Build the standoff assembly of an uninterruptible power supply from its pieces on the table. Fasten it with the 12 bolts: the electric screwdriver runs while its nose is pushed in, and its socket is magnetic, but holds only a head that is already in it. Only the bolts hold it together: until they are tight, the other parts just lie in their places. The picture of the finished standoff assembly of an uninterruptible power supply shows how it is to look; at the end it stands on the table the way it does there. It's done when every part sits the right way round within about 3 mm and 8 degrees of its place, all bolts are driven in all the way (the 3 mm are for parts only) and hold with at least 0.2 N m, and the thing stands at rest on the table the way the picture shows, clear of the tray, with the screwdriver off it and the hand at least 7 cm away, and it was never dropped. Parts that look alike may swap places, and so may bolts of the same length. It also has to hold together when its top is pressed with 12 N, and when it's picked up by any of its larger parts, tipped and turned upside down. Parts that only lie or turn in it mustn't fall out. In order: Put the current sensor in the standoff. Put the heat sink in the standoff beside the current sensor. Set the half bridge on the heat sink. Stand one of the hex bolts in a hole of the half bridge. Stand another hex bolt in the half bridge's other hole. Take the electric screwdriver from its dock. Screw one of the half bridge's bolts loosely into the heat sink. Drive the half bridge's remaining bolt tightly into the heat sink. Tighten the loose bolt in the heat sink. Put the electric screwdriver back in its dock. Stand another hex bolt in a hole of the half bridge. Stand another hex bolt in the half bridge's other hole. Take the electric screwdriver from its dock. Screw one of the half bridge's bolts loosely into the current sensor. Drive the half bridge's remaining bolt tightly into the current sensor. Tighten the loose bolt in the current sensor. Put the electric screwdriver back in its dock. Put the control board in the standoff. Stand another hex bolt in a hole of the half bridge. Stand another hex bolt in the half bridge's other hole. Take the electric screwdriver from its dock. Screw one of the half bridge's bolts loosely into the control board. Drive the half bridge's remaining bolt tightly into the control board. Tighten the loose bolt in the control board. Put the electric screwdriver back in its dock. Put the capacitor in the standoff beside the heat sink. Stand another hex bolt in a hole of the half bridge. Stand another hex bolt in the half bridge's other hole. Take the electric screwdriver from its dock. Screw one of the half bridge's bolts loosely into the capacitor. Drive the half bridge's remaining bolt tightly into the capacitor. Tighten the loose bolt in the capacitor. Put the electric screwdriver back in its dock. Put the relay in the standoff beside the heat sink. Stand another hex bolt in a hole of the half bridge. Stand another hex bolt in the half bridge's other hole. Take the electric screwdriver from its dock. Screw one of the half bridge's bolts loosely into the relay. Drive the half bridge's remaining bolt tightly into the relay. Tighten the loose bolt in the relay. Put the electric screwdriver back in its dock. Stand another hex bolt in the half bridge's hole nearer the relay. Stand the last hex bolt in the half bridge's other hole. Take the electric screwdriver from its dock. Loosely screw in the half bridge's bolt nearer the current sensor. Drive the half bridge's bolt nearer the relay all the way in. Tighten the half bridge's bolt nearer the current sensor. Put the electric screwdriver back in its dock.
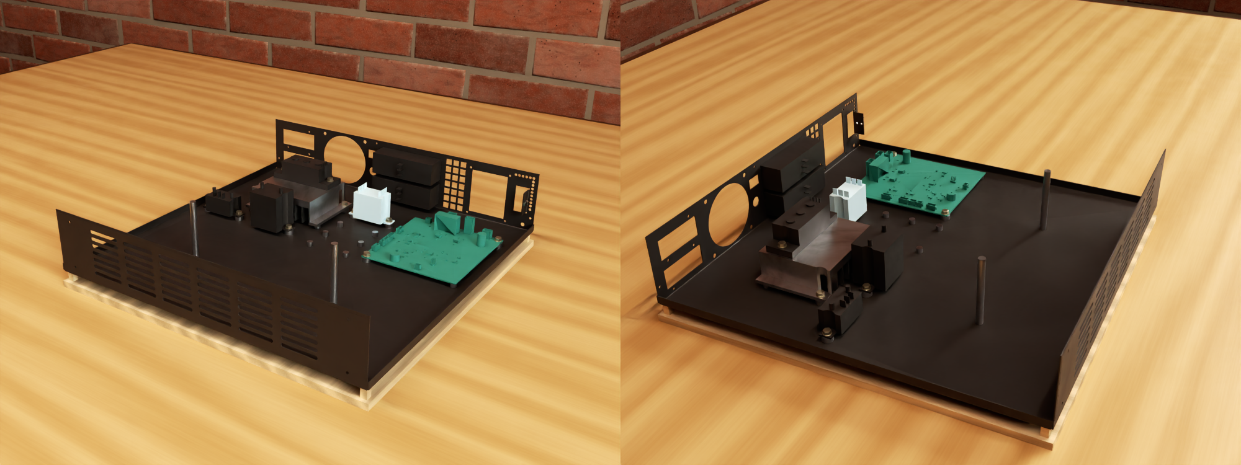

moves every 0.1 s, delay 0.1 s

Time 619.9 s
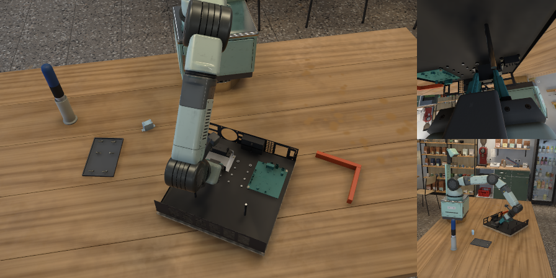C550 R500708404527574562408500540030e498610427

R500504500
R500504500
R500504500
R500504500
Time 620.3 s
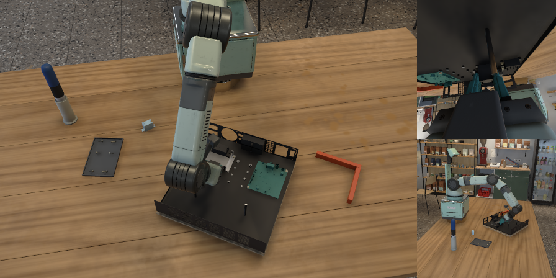C550 R500710404527575561408500540030e498611427

R500504500
R500503500
R500500500
hold
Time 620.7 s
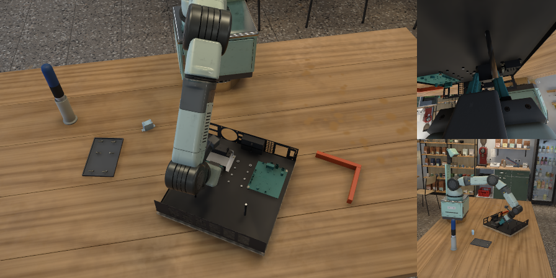C550 R500710404527574562408500540030e498612427

hold
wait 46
R500500500500500500514
R500500500500500500511
hold
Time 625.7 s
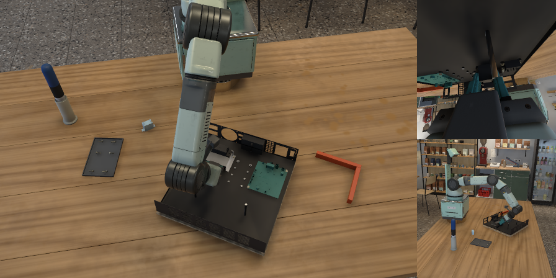C550 R500710404527574561408500540030e498611427

hold
R500499500
R500495499
R499489498
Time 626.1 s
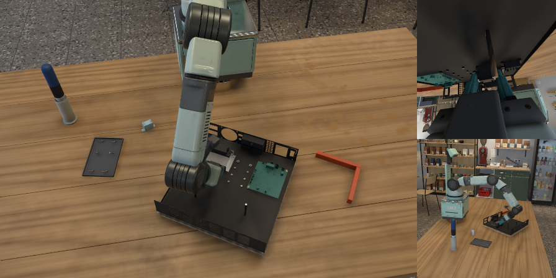C550 R500710404527574561408500540041e498611427

R496478495499499499500
R490471494497497496493
R476477500491490487500
R463488508485484479500
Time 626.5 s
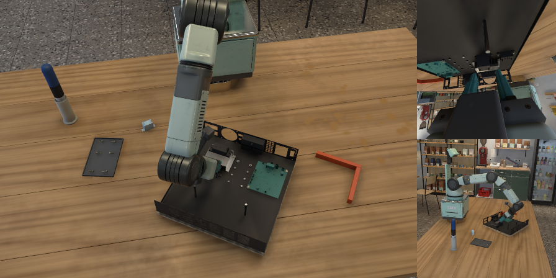C550 R497700402528575559407507536040e496605428

R456496513480480475493
R456503515478479475500
R456506515477479476493
R457506514476479477500
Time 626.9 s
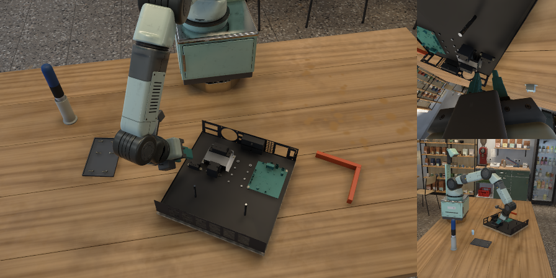C550 R478700408542578546412547499021e477595433

R456506514475478478493
R455505515474478479500
R455505515472478480500
R457505514472479481500
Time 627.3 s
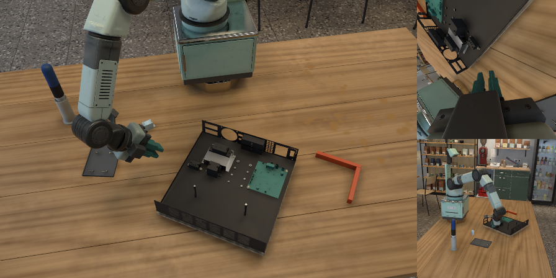C550 R459702414556577531439563452013e452594442

R457506514471480483500
R456505515469480484500
R457504514469481485503e460522533
R455505514468481486500
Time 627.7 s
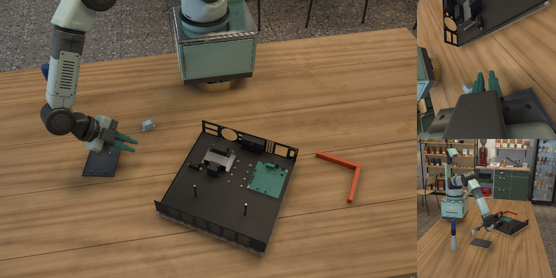C550 R442704420567572518471548417013e431601457

R461506513470484489500
R465507512474487491495
R479510507483491494500
R489512504491495497500
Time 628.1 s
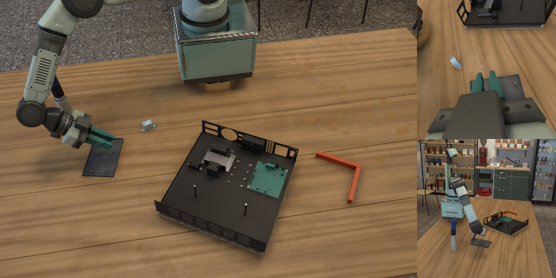C550 R423707426577564504501505400016e417614470

R496508501497498499505
hold
hold
hold
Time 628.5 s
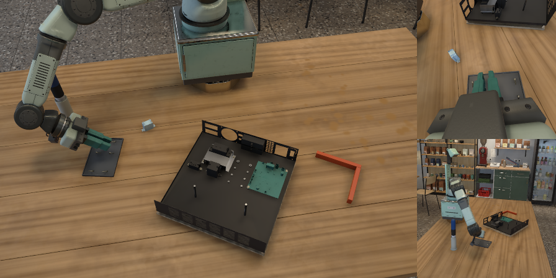C550 R421710426578563503504500400011e415619472

R500500500
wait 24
R500501500
R500503500
R500505500
R500505500
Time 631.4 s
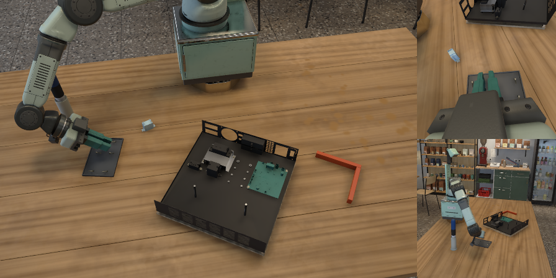C550 R421711426578563503504501400011e415620472

R500504500
R500504500
R500505500500501500500
R500505500
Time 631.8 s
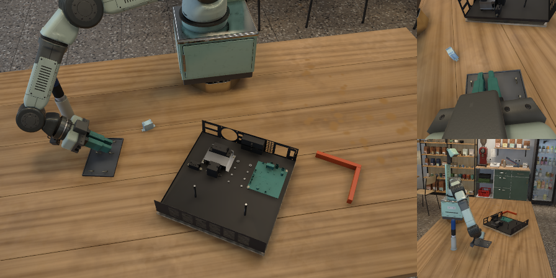C550 R421713426578563503504501400011e415622471

R500505500
R500505500
R500505500
R500504500
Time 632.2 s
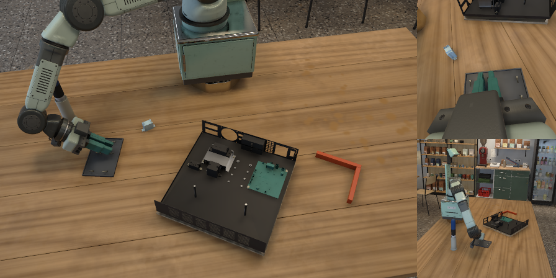C550 R421715426578562503503501400011e415623471

R500505500
R500506500
R500506500
R500506500
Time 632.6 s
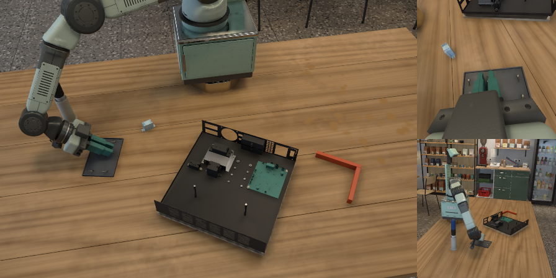C550 R421717426578562503503501400011e415626471

R500504500
R500500500
hold
hold
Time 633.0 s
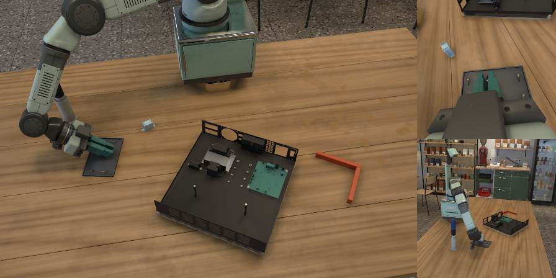C550 R421718426578562503503501400011e415627471

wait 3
R500500500500500500497
hold
hold
R500500500500500500497
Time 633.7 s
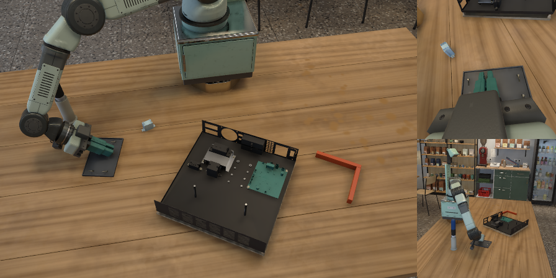C550 R421718426578562503503501400007e415627471

hold
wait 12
R500498500
R500492499
R504484499500500502500
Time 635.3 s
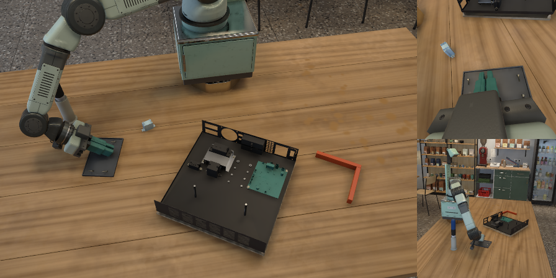C550 R421718426578562503503501400006e415626471

R514476498502501506500
R526474496504501510500
R538481495505502514500
R545486495506503517500
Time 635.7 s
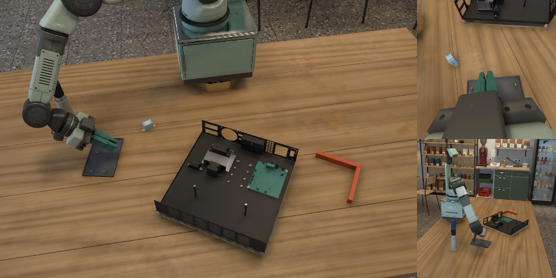C550 R428709425572569504502504400006e417610470

R546490495506503519500
R546492495506503519500
R547492494506503519500
R545494494505503518500
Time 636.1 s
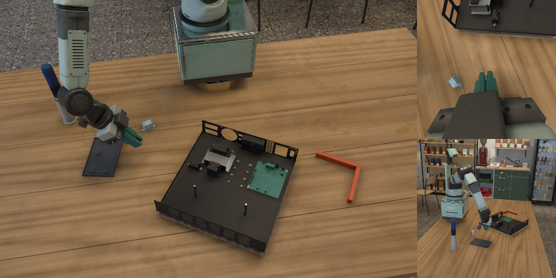C550 R448704423551586508495512401006e433586462

R546495494505504518500
R546495494505504519500
R547495493504504520500
R547496494504504520500
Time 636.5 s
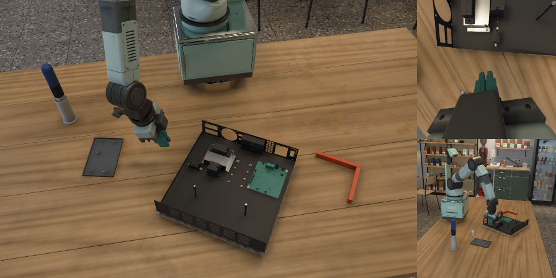C550 R468702420525596513485517403006e459573451

R547497495504504519500e589494486
R548497494503504520500
R546497494503504520500
R546498494503504520500
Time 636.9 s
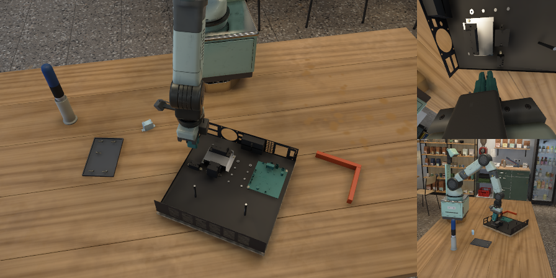C550 R488700418496598517473515405006e498570445

R547499494502504520500
R545502495502504519500
R540505496501503517500
R531508498501502514500
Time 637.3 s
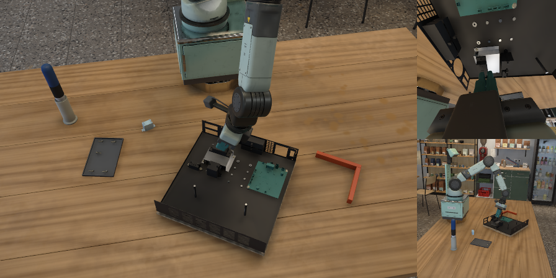C550 R508700415469592522463509407006e531578448

R516512500501501508500
R504513501500501504500
hold
hold
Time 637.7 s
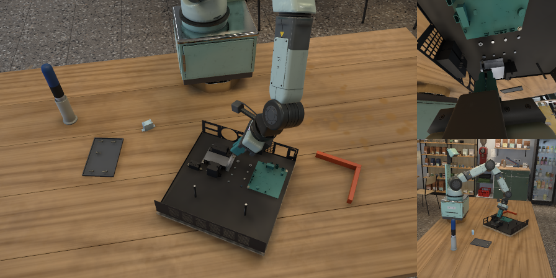C550 R517704415456587523460504408006e543587450

R500500500
hold
R500500500
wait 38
R499501500
R498502501
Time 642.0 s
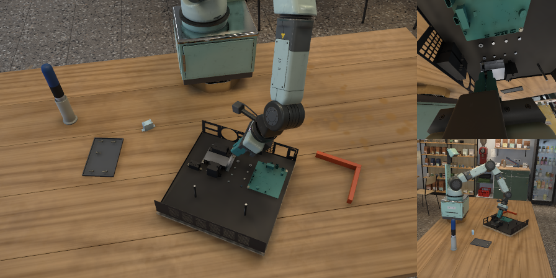C550 R517704415456587523460504408006e543587450

R496503501
R496503501
R497503501
R497503501
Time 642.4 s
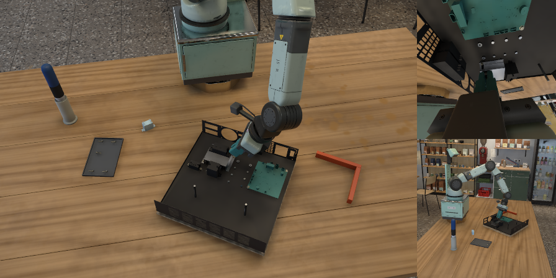C550 R515705415456587523460504408006e543588449

R497503501
R498503501
hold
R500501500
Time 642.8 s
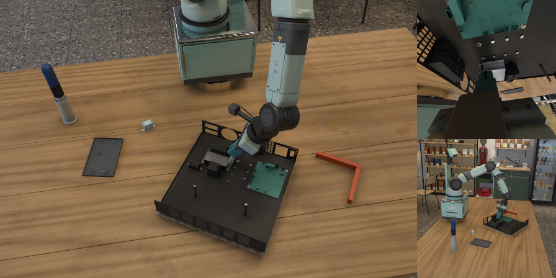C550 R514707416456587523460504408006e542589449

R501501500
R501502500
hold
R500501500
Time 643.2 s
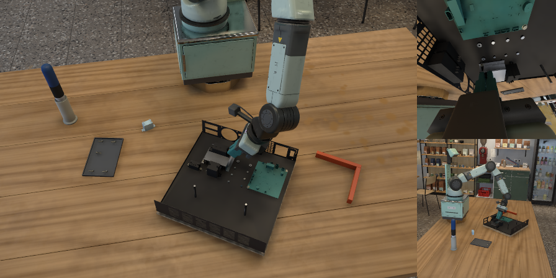C550 R514707416456587523460504408006e542589449

hold
hold
R499502500
hold
R500500500
R500501500
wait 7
R500500500
R499500500
hold
hold
hold
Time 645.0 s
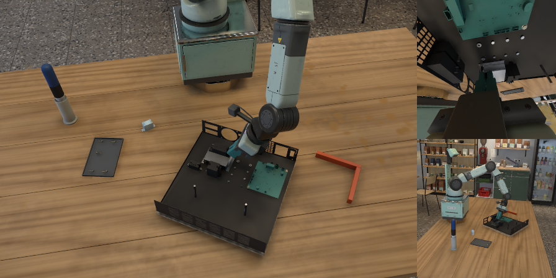C550 R514707416456587523460504408006e542589448

R500501500
hold
R500502500
hold
R500501499
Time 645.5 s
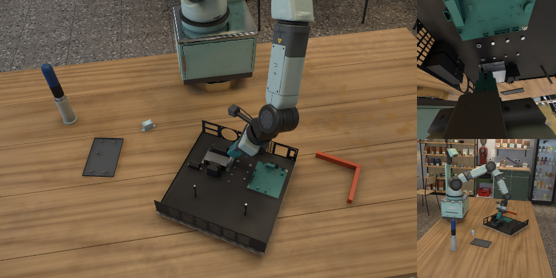C550 R514708416456587523460504408006e542589448

hold
hold
R501500501
R500500501
hold
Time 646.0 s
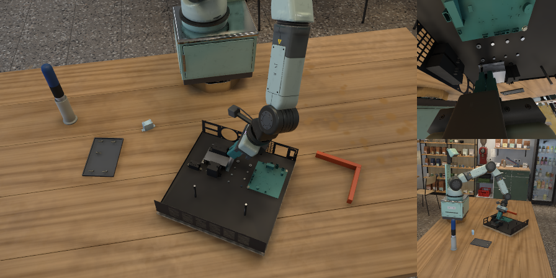C550 R514708416456587523460504408006e542590448

R499501500
hold
R500501499
R500502499
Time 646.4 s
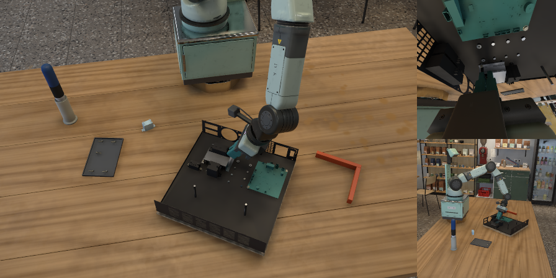C550 R514708416456587523460504408006e542590448

R500502500
R500502500
R500502500
R500502500
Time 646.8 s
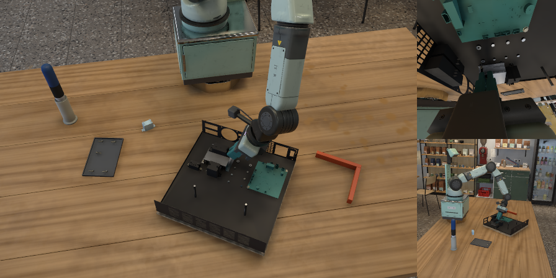C550 R514709416456587523460504408006e542591448

R500503500
hold
R500500500
hold
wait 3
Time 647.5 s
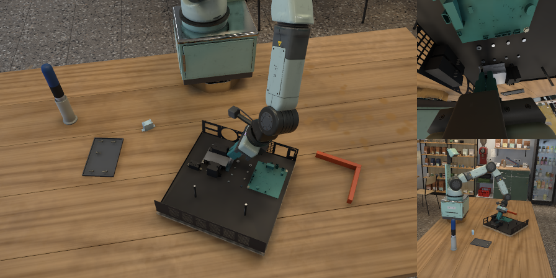C550 R514709416456587523460504408006e543591448

hold
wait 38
R500499500500500500509
hold
hold
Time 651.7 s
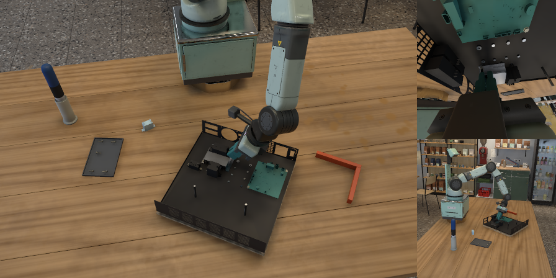C550 R514709416456587523460504408006e542590448

hold
hold
R500497499
R501492499
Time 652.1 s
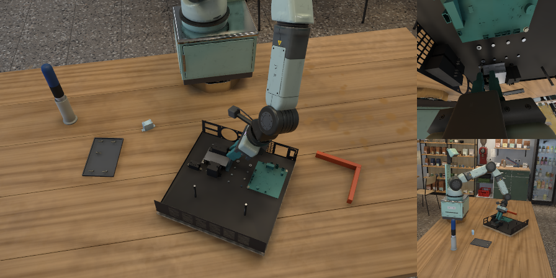C550 R514709416456587523460504408015e542590448

R499482501500500498500
R496472504500499497496
R488466509500499494500
R478465515499499491500
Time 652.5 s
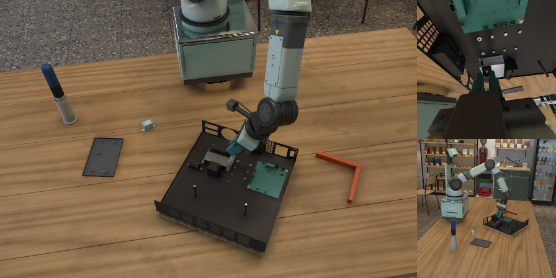C550 R513701416458588523461505408015e540583450

R472464519499498489500
R471465521499498488500
R468468520498498487500
R466472519498498486500
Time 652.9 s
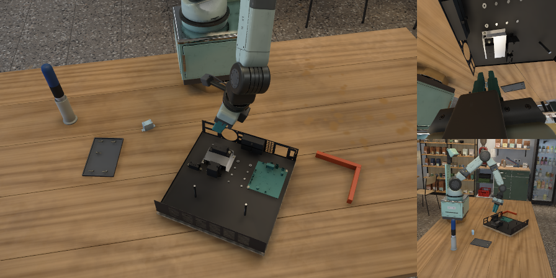C550 R502686424472594520464509407011e523563458

R462476517498497484500
R459481515498496483500
R455487512497496481500
R454492509496497480500e444495511
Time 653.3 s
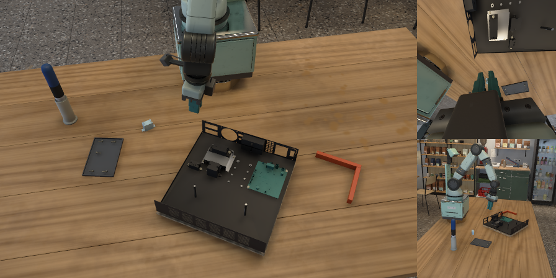C550 R486675432495599516472514405011e499550467

R453497507496497479500
R452501505495496479500
R452505503495496480500
R453508501495496481500
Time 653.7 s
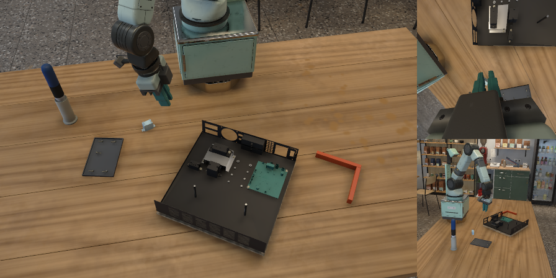C550 R466673435525596510481515403011e473550471

R453513499494496482500
R454517498494497483500
R458521496495498484500
R457525495495498485500
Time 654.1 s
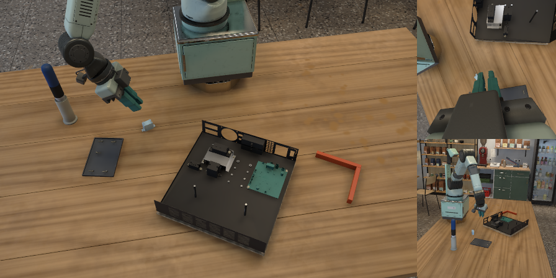C550 R446678434550586505490511401011e449563469

R460529493496498487500
R463532491496499489500e464556493
R464533490496499490500
R464534490496499491500
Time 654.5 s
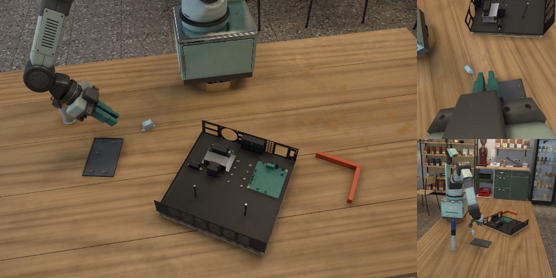C550 R428691431567574501495506400011e429586467

R468532491497499492500
R473529493497499493500
R481524495498500495500
R491519497499500497500
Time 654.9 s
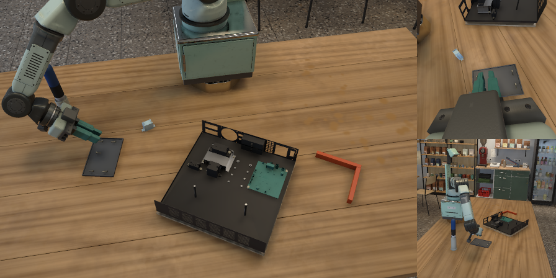C550 R413704428576565499497501400011e418615467

R496512498
hold
hold
hold
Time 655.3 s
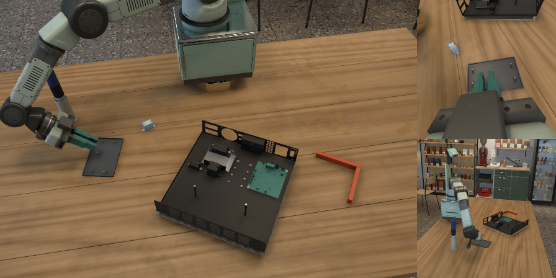C550 R411710427578562498498501400011e417625467

hold
hold
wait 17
R500502500
R500504500
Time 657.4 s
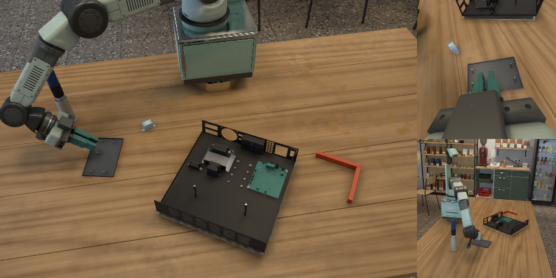C550 R411710427578563498497501400011e417625467

R500505500500501500500
R500505499
R500505499
R500504500
